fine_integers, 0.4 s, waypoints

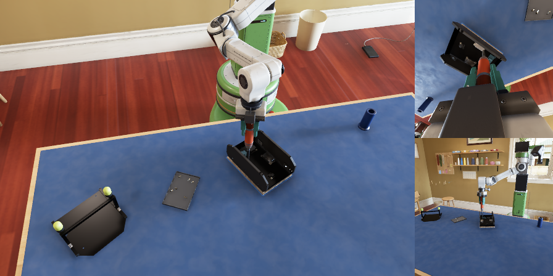R 808 -295 964, 6 3 -100, -36 -93 -5, 30. Base. Camera 1539 -594 1819, -64 13 -75, 20 98 0
80756,-29521,96442,-30451,5675,-900,2979,0,0,0

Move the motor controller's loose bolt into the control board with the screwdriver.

80982,-29876,95291,-30310,5677,84,0,-7,-5,-5
